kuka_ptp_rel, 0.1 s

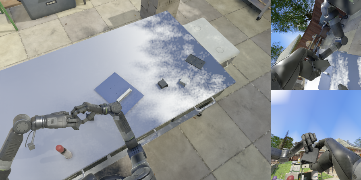R joints 30 12 -1 96 119 -67 -36, 467 -77 302, -12 98 -15, 42 19 89, 49, tips 14 13 124, 24 78 125, 7 78 125, -10 43 56, -22 42 51. L joints 81 24 -56 90 119 -68 -66, 452 -54 320, 14 -54 -83, 51 76 -41, 27, tips 15 -24 124, 24 -67 125, 7 -67 126, -10 -43 56, -22 -42 50. Torso joints 254. Base. Camera 23 -128 1244, 41 -28 -87, -50 -87 4

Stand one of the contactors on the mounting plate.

R: GRIP(34.9)
L: GRIP(30.7)
